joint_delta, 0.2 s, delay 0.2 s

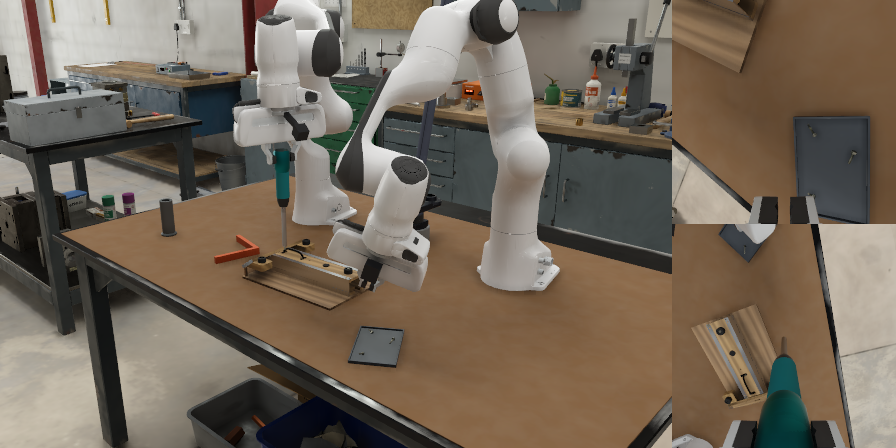R joints 44 20 -3 87 2 72 -34, 560 81 364, 0 2 -100, 97 -26 0, 34. L joints 50 16 -47 138 52 44 -11, 532 305 128, -2 -37 -93, -47 83 -32, 8. Camera 1456 1134 686, -67 -67 -33, -70 71 -1

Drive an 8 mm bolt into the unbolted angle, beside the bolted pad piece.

R500499500500500500500466 L569524455551312357521501
